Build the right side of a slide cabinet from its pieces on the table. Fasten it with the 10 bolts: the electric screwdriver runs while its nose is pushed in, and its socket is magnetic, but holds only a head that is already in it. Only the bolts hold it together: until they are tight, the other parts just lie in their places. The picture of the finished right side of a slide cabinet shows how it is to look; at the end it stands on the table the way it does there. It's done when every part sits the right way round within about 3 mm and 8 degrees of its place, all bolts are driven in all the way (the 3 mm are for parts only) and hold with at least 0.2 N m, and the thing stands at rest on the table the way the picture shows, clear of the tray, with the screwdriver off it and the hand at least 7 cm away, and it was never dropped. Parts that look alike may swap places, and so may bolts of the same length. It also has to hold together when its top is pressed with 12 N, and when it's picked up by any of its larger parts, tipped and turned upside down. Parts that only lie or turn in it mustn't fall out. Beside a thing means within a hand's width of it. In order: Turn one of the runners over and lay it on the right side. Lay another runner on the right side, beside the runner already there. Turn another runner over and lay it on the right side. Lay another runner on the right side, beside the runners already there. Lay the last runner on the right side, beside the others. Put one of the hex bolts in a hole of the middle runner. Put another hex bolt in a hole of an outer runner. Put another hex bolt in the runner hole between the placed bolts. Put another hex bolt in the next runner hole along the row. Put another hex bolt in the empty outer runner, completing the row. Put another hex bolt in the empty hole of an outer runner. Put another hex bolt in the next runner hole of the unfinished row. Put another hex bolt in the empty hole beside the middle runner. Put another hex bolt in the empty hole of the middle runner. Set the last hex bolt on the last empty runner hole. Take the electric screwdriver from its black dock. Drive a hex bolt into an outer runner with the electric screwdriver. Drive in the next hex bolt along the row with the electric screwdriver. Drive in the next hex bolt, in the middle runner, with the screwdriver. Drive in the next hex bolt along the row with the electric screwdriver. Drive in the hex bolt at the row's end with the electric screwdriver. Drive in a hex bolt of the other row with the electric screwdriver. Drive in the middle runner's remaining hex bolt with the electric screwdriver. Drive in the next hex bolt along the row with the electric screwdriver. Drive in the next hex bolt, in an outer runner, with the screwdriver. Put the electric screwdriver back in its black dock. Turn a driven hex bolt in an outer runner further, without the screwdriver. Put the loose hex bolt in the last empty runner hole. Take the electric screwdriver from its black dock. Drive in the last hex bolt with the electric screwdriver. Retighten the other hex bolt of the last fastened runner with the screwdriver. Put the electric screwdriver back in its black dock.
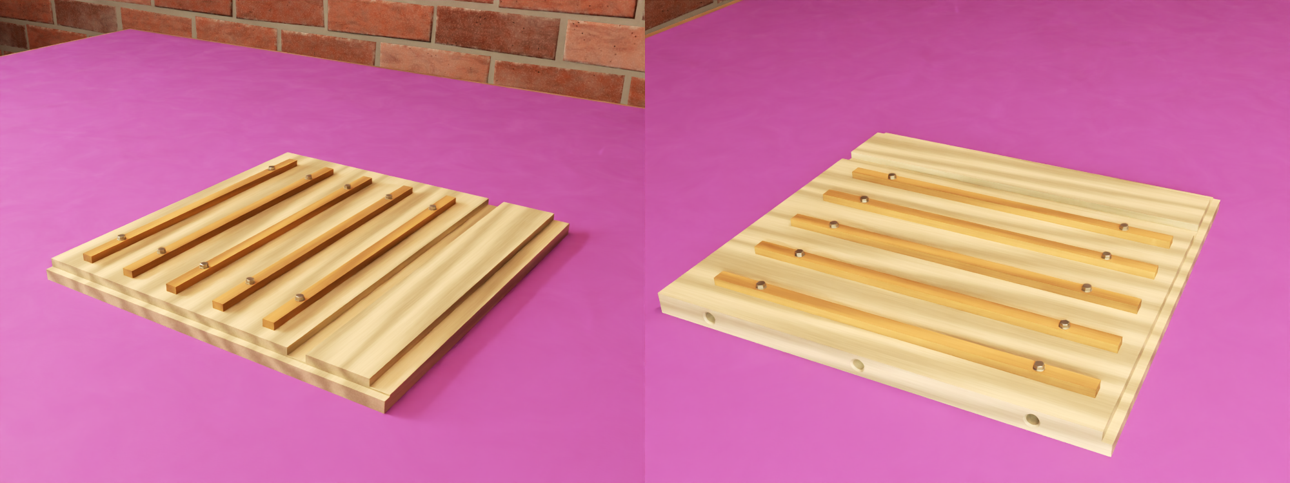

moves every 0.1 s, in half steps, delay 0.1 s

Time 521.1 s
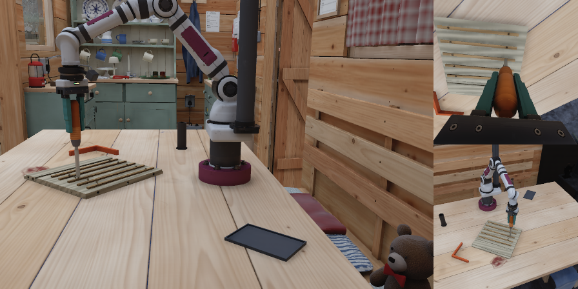C512 R399554535502600500444501417030

hold
hold
hold
hold
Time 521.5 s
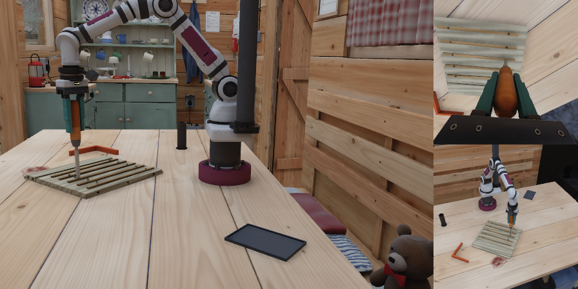C512 R399554535502600500444501417030

R500506500
hold
hold
R500506500
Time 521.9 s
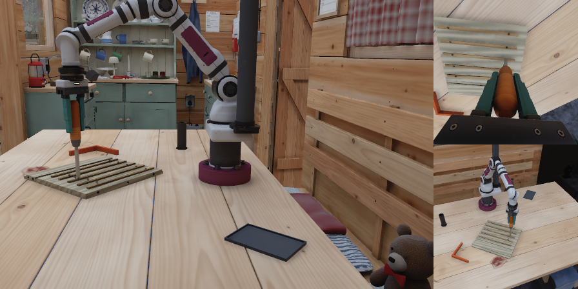C512 R399554535502600500444501417030

hold
hold
R502506499
hold
